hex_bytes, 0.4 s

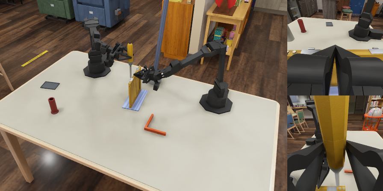R -70 706 1258, 94 20 -26, -27 0 -96, 32. L -48 870 1316, -88 31 35, 37 0 93, 0. Camera 1843, 0 62 79, 100 0 0

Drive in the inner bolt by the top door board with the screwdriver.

87C527800B5C7C076293B7FE8078007FA7F57F6FFF
